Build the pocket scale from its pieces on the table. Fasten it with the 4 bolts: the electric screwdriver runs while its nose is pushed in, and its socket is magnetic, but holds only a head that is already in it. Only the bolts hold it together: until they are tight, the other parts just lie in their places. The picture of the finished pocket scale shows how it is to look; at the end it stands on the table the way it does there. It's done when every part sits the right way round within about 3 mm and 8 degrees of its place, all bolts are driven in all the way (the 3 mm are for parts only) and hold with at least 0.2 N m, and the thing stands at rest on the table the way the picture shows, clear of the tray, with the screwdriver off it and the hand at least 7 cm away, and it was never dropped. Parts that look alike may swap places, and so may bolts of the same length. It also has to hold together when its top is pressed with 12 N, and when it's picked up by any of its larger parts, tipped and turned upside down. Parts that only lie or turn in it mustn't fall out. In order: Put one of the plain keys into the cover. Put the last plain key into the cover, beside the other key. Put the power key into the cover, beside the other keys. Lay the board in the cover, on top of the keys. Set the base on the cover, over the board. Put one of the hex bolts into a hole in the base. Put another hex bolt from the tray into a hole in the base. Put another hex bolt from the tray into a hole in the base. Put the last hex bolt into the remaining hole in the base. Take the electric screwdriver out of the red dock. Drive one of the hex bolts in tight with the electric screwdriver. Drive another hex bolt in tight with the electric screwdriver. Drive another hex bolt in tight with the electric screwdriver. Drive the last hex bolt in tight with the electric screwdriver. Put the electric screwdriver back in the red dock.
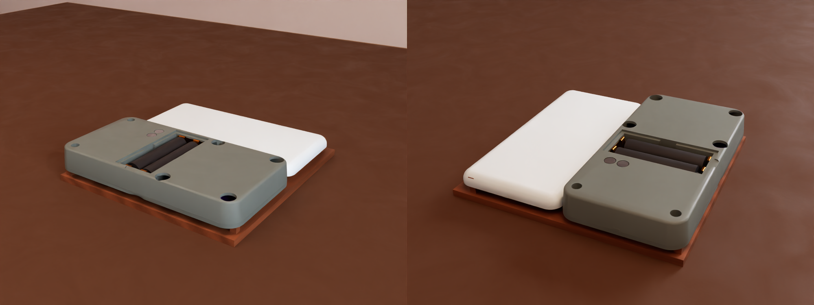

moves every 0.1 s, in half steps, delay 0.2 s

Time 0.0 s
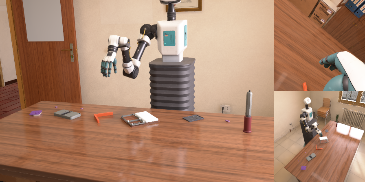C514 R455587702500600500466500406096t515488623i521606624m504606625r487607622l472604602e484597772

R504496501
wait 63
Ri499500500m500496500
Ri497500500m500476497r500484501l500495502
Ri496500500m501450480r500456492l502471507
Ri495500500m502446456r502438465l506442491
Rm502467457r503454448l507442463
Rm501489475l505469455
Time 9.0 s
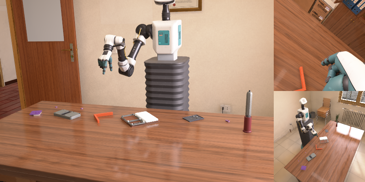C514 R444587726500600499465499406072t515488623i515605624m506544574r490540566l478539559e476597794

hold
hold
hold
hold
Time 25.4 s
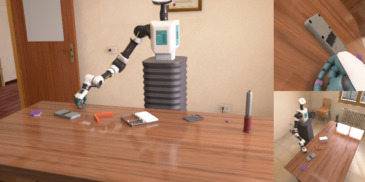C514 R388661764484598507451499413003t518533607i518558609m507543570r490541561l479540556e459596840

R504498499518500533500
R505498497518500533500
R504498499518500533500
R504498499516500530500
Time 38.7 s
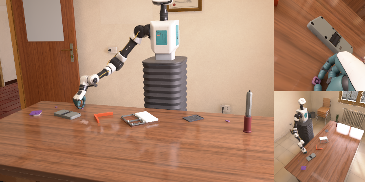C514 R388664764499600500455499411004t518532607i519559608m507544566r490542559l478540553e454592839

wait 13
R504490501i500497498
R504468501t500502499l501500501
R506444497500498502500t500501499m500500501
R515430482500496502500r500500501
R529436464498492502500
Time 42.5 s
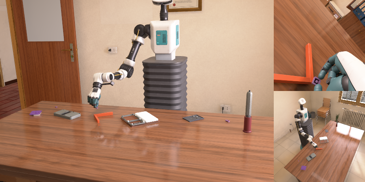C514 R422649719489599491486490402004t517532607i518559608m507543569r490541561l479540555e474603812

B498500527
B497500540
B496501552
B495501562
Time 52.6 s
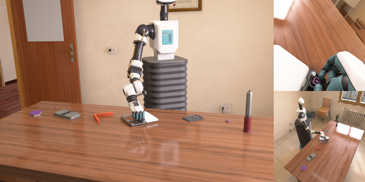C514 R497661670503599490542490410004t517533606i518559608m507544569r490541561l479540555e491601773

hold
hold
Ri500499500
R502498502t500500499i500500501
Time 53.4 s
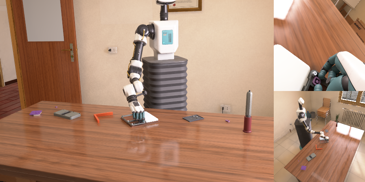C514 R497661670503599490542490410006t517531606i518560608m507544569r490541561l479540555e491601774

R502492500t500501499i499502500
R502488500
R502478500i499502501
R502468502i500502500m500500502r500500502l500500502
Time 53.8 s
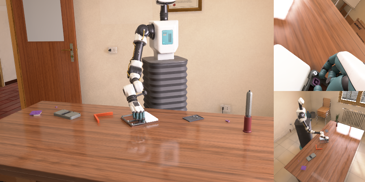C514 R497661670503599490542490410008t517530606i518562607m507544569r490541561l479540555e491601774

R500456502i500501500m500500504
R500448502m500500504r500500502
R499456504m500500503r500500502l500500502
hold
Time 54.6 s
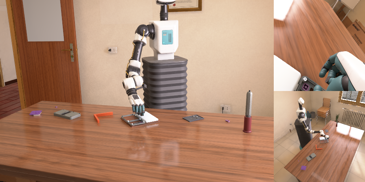C514 R497650670503599490542490410009t517530606i518564608m507543573r490541565l478540559e488601775

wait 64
R495492507500504500500t500497500i500503500
R481482518502512500500
R463480533502520502500
R447484547502528502500
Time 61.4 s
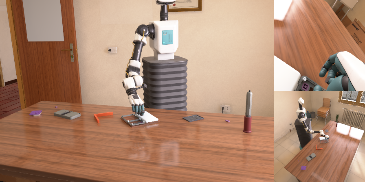C514 R497649671503599490541490410009t517529606i518564608m506543574r490541566l478539559e488601776

R436494558504536501500
R429496559504538501500
R431498559504538501500
R433498560504538501500
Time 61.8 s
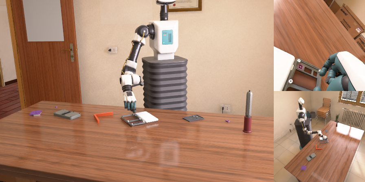C514 R484647681500600492519492402013t518527606i518567608m506543574r490541566l478539559e479603786

R435498560504538499500
R436498558504538499500
R436498558504538501500
R434496558504538501500
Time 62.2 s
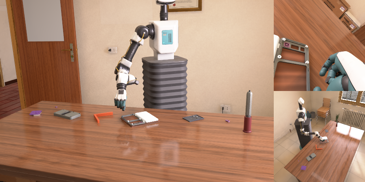C514 R469647694499600495492495400013t518527606i518567608m506543574r490541566l478539559e467600799

R438496554504534499500
R445496545504530499500
R457498537504524499500
R466498530502520500500
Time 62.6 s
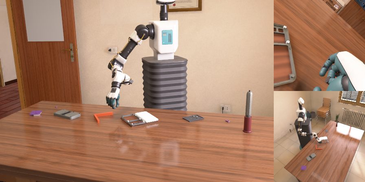C514 R456647706499600498466498406013t518527606i518567608m506543574r490541566l478539559e454592808

R479498521502514500500
R492498511
hold
hold
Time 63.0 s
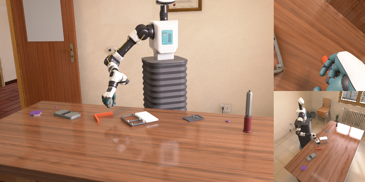C514 R449647711499600499454499411013t518527606i518567608m506543574r490541566l478539559e447585812

hold
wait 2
B499498499
B498495496
B497490493
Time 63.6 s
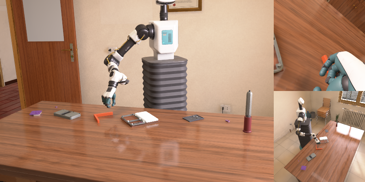C514 R449647711499600500454499411013t518527606i518567608m506543574r490541566l478539559e447585812

R498498500 B495485490
B494481487
B492477484
B491473481
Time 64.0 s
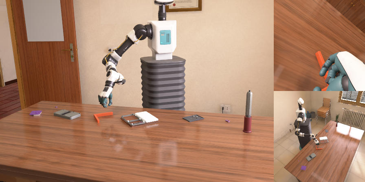C514 R441647714499600500452499412013t518527606i518567608m506543574r490541566l478539559e443585815

B490469478
B488466476
B487464475
B487461473
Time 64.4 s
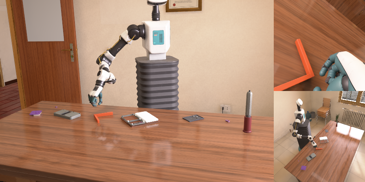C514 R422647723499600500447499415013t518527606i518567608m506543574r490541566l478539559e430585822

B487461472
B486460472
B485459471
B485458471
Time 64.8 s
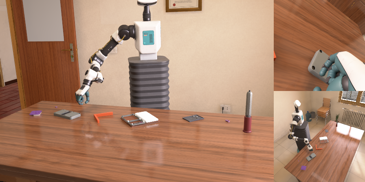C514 R396647736499600500440499420013t518527606i518567608m506543574r490541566l478539559e413585834

B485458471
B486460472
B487462473
B487464474
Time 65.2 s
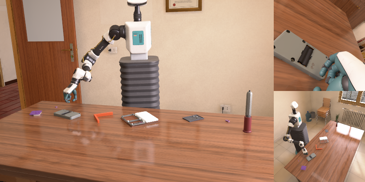C514 R371647753499600500434499425013t518527606i518567608m506543574r490541566l478539559e396585849

B488466476
B490469479
B491473481
B492476483
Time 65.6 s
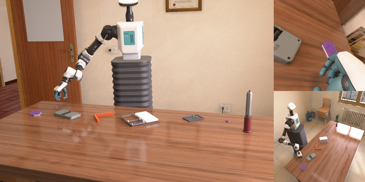C514 R350647769499600500428499430013t518527606i518567608m506543574r490541566l478539559e382585864

B493480486
B495484489
B496489492
B498493495
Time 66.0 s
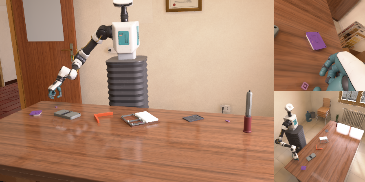C514 R337647780499600500425499434013t518527606i518567608m506543574r490541566l478539559e373585874

hold
hold
hold
hold
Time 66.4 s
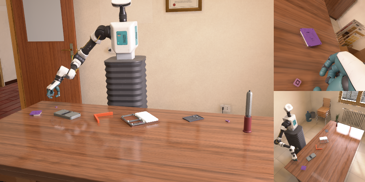C514 R334647783499600500424499435013t518527606i518567608m506543574r490541566l478539559e370585877

hold
hold
hold
hold
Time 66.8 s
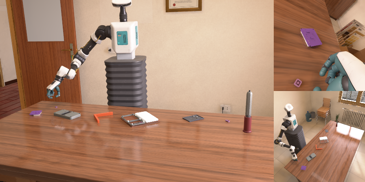C514 R334647783499600500424499435013t518527606i518567608m506543574r490541566l478539559e370585877

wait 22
R502498498500498500500
R502502498500488500500
R503504496500478500500
R505508497500470500500
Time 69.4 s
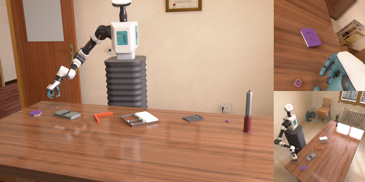C514 R334647783499600500424499435013t518527606i518567608m506543574r490541566l478539559e370585877

R505508495500466500500
R505508495500464500500
R505508495500464500500
R505508495500462500500
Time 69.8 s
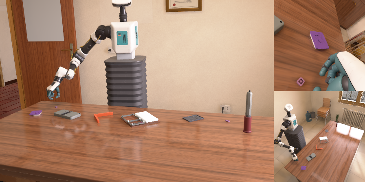C514 R334649782499600500439499421013t518527606i518567608m506543574r490541566l478539559e368582878

R505508495500464500500
R503508496500464500500
R503508496500464500500
R505508495500462500500
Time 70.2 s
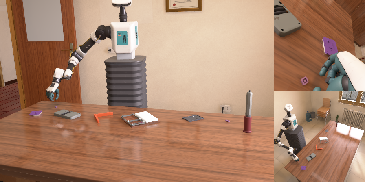C514 R335652781499600500463500407013t518527606i518567608m506543574r490541566l478539559e365579877

R505508495500464500500
R505508495500464500500
R505508497500464500500
R505508497500462500500
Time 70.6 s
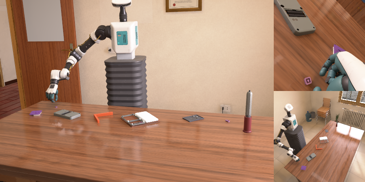C514 R335654780499600500489500401013t518527606i518567608m506543574r490541566l478539559e363578875

R505508495500462500500
R507506495500462500500
R507506495500464500500
R505506495500466500500
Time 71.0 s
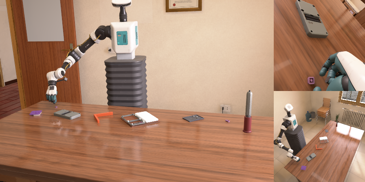C514 R336657779499600499516500401013t518527606i518567608m506543574r490541566l478539559e362578870

R505508495500470500500
R505506495500472500500
R506504497500474500500
R504502499500478500500
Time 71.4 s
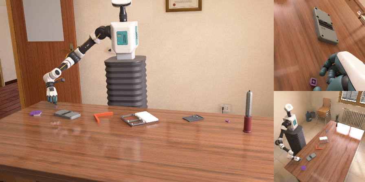C514 R336659778500600499539499408013t518527606i518567608m506543574r490541566l478539559e363581863

R502502498500482500500
R502504498502484500500
R502504500502486500500
R502508500500490500500
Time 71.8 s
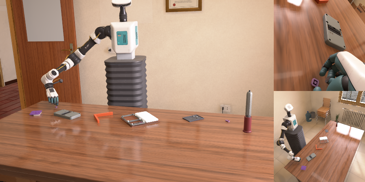C514 R337660778500600499554499416013t518527606i518567608m506543574r490541566l478539559e364583858

R504512501
R504514501
R502510500
hold
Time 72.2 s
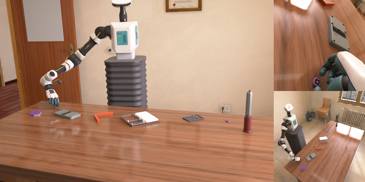C514 R337663778500600499560499420013t518527606i518567608m506543574r490541566l478539559e365585854

hold
hold
R502496500
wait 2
R502498500
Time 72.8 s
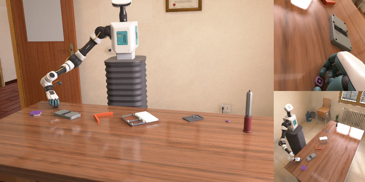C514 R337664777500600499560499420013t518527606i518567608m506543574r490541566l478539559e366586853

R502500500
R502502502
R502502502
R502496500i499500500
hold
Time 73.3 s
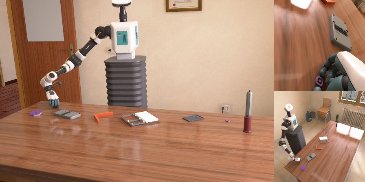C514 R337665777500600499560499420013t518527606i518567607m506543574r490541566l478539559e366586852

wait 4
R502496502
R502492502
R504488501t500504500i500497500
R504490501t500505500i501495500
